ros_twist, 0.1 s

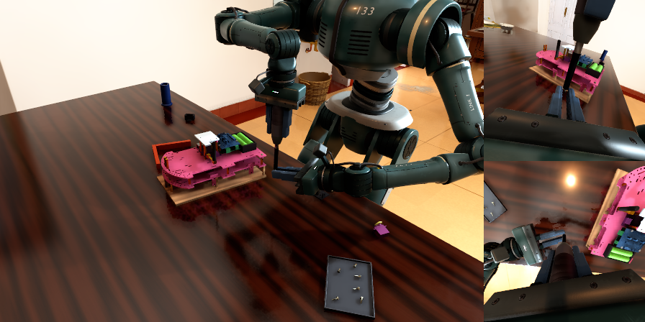R 436 80 220, 1 0 -100, 34 -94 0, 31. L 436 90 100, 33 -92 -22, -94 -34 0, 10. Base. Camera 1031 685 634, -53 -67 -51, -78 62 0

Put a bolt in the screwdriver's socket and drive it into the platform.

right_twist: {linear: {x: -0.005, y: -0.003, z: 0.046}, angular: {x: 0.00, y: 0.00, z: 0.00}}
right_gripper: {position: 0.000}
left_twist: {linear: {x: 0.000, y: 0.004, z: -0.004}, angular: {x: 0.00, y: 0.00, z: 0.00}}
left_gripper: {position: 0.010}
cmd_vel: {linear: {x: 0.000, y: 0.000}, angular: {z: 0.00}}
